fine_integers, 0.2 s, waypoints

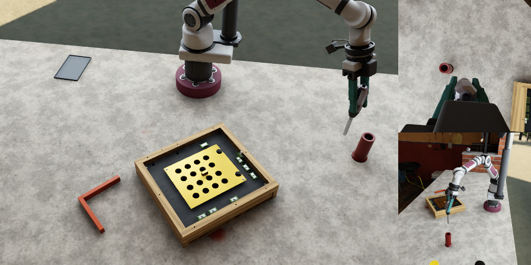R 304 482 238, 25 23 -94, 67 -74 0, 29. Camera 1135 169 966, -67 -10 -73, -15 99 0
30440,48199,23777,-27786,-10695,-4781,2919

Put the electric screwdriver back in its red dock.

29090,53271,24291,-27706,-10646,-4941,0
